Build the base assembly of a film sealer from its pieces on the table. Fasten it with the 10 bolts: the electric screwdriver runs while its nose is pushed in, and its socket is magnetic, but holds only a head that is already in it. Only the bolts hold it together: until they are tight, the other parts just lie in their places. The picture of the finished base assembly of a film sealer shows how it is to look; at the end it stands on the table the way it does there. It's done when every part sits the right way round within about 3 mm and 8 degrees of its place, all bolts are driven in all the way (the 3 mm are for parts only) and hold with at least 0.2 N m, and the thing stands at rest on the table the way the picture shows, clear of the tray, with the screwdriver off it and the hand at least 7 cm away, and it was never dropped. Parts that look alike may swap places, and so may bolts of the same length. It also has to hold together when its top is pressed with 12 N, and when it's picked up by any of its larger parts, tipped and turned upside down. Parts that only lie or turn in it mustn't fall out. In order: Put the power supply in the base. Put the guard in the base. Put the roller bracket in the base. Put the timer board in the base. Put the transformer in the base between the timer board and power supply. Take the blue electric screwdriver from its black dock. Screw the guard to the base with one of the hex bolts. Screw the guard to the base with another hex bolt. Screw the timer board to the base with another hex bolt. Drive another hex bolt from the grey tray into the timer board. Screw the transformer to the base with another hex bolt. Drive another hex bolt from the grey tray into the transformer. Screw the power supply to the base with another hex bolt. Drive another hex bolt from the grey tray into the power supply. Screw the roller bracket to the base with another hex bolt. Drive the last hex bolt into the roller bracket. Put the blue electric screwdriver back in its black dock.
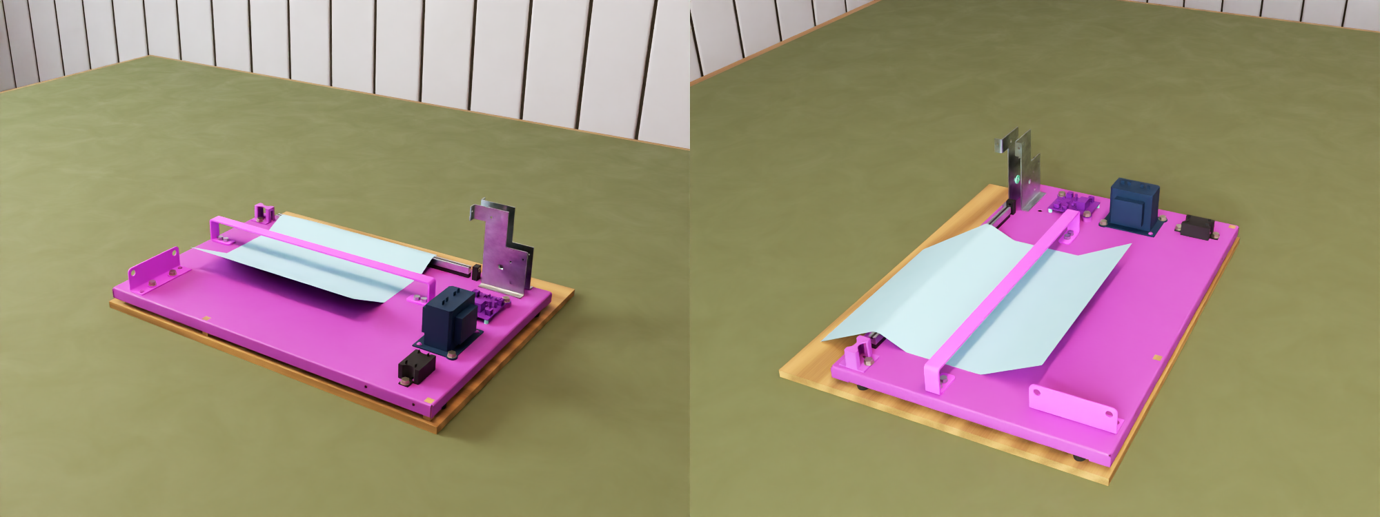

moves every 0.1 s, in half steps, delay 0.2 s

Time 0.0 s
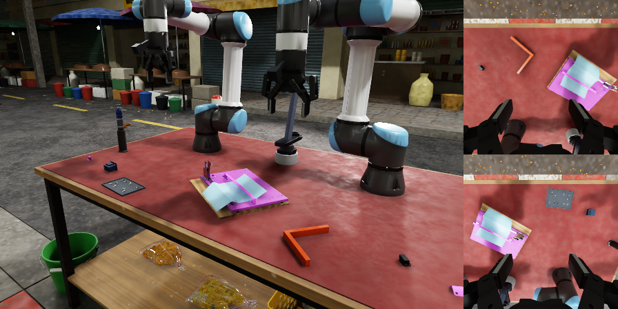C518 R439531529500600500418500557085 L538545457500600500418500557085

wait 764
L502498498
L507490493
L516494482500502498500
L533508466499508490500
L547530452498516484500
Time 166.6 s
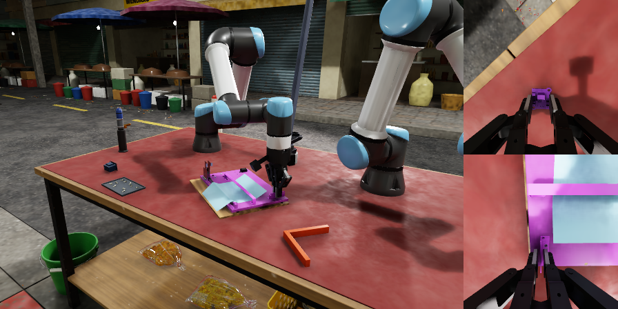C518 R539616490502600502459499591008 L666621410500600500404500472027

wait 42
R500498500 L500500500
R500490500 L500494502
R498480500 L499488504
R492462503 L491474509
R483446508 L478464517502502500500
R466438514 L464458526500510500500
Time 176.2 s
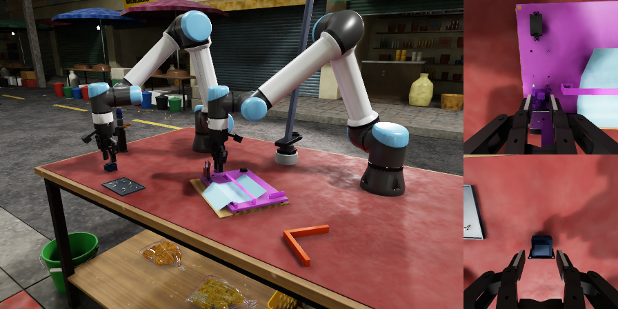C518 R373612562501600506421497562051 L488612537499600503540503408027

hold
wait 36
L500502500
L500506500
L500508498
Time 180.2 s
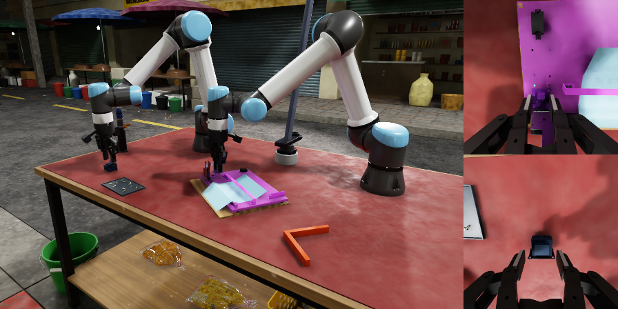C518 R373612562501600506421497562051 L487612537499600504541504409027

L500510498502498500500
L500510498
L500510500
L500508500
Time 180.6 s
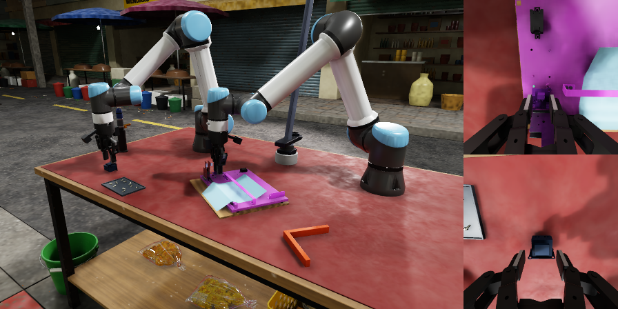C518 R373612562501600506421497562051 L487614537499600504541504409027

L500506502
L500504500
hold
hold
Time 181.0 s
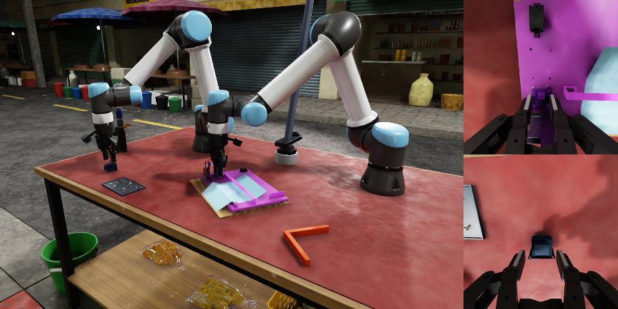C518 R373612562501600506421497562051 L487616537499600504541505409027

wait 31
L502502500
L504502502
hold
hold
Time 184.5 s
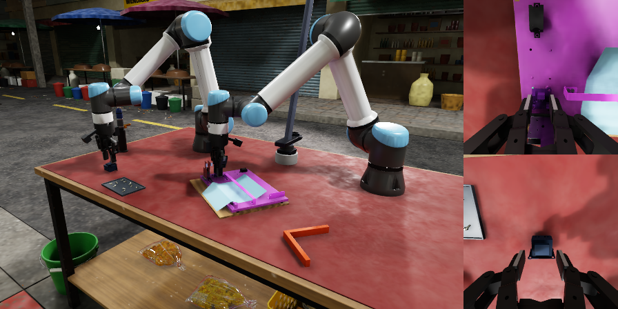C518 R373612562501600506421497562051 L488616537498600504541505409027

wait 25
L500502500500500500514
L500502500500500500509
hold
hold
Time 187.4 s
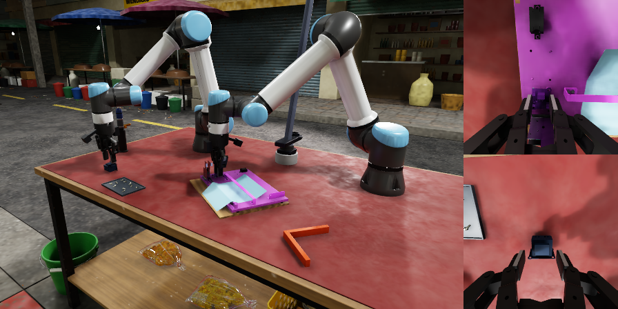C518 R373612562501600506421497562051 L488616537498600504541505409027

hold
hold
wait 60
R500506502
R498512502
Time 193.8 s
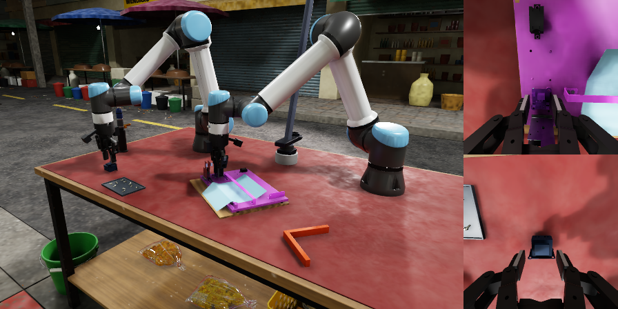C518 R373612562501600506421497562051 L488616537498600504541505409036

R498520504
R499526504
R502528502
R500524500
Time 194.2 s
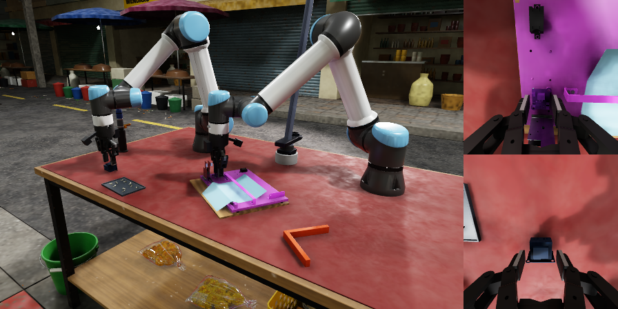C518 R373615562501600506421497562051 L488616537498600504541505409036

R500516500
R500508500
R500504500
hold
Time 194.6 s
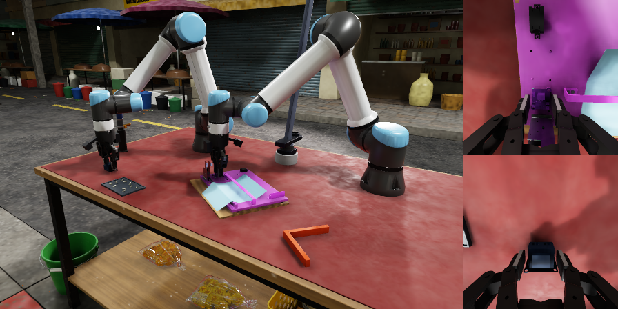C518 R373619562501600506421497562051 L488616537498600504541505409036

hold
R500500500500500500460
R500500500500500500460
R500500500500500500460
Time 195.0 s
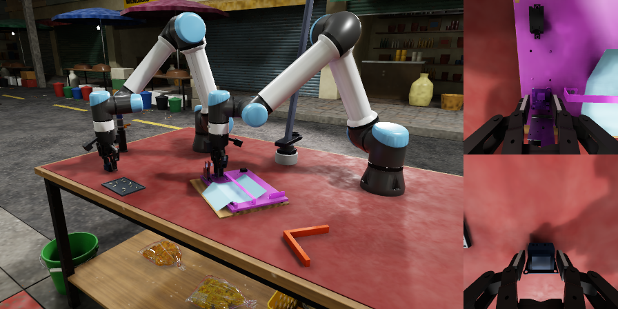C518 R373620562501600506421497562051 L488616537498600504541505409036

R500500500500500500490
R500500500500500500490
R500500500500500500490
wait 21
R500494500 L500492500
R500484500 L502480500
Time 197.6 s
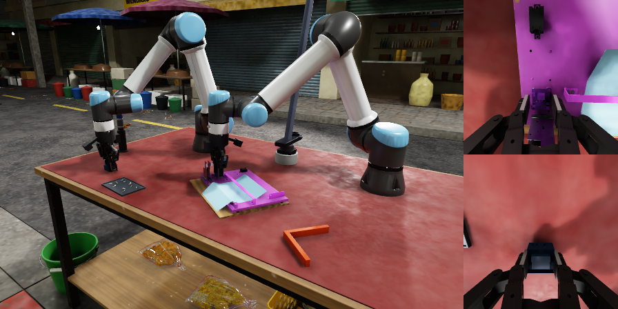C518 R373620562501600506421497562036 L488616537498600504541505409036

R504468499498496500500 L502460500
R509454495496490498500 L500440498504500502500
R523440495489478493500 L490418497511496507500
R539432495479464487500 L482408496519494512500
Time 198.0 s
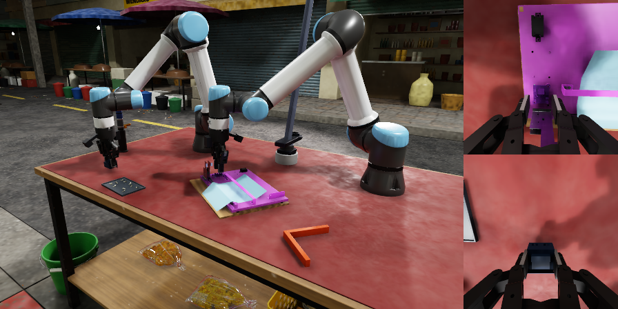C518 R374615562501600505420498560036 L488610537498600505541505409036

R553432495474456487500 L472404496524492515500
R561438494472452486500 L464404497526492517506
R571444495467450488500 L452406496528492518500
R577450496465450491500 L438410494528492520500
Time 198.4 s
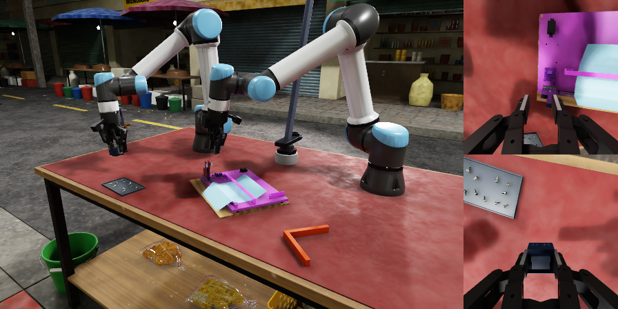C518 R383600561509599491407512535036 L483589537487597518544522413037

R577456494464452495500 L424420494528494520500
R578460490462454499500 L411426499530496520500
R580466488462456501500 L401448503530496520500
R584468487459456503500 L392470506528496520500
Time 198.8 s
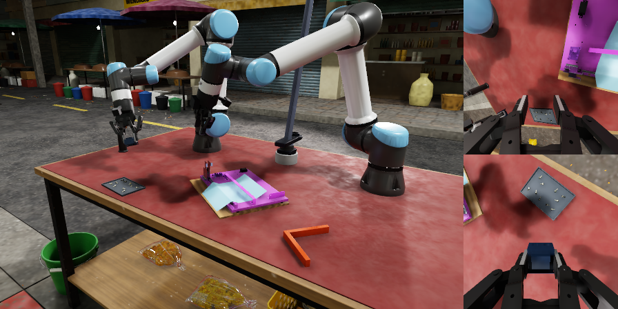C518 R400590560520594471402519495036 L469570536472589536544545422042

R587474483459458507500 L394506511528498520500
R590482477458460511500 L403536516527500522500
R578498476462466511500 L427558519523500521500
R562512476466472510500 L453564522520498519500
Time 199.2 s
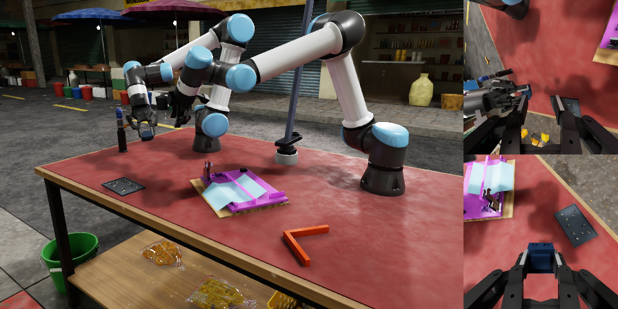C518 R419583556527583452409507459036 L446567538460575552538565434042

R539516479479484505500 L473554519513498512500
R522516485492494501500 L486538514
R511510491 L493520507502500502500
hold
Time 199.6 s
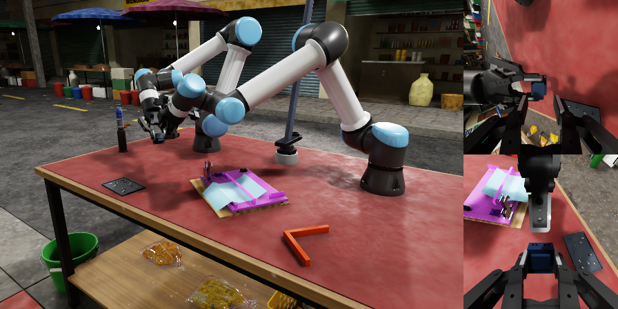C518 R430585551531575441417492445036 L437578542453565560531576442042

hold
hold
hold
hold
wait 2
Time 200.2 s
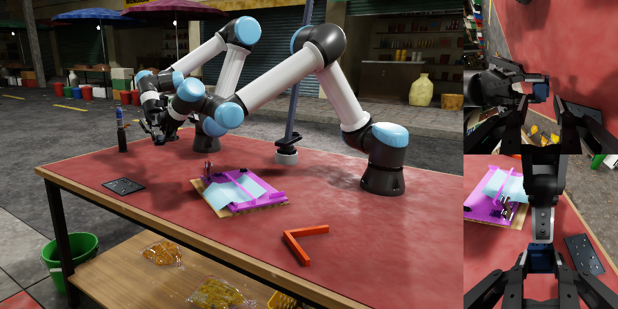C518 R431586550532574441417492445036 L436580542453564560530576443042

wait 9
L500500502
L499502504
L495508507498500500500
L491514511
L488516515498498498500
L486516514
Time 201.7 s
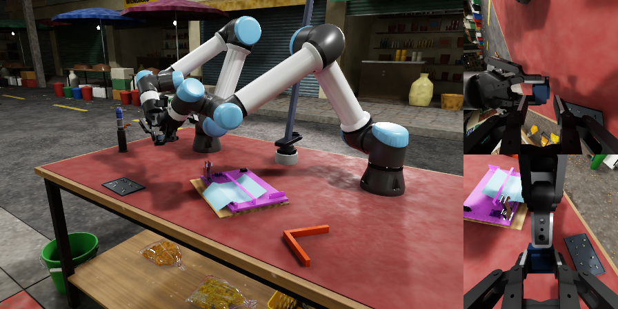C518 R431586550532574441417492445036 L436581544453565560530576442042

L488512515498500500500
L493512511
L497508508
L498506502
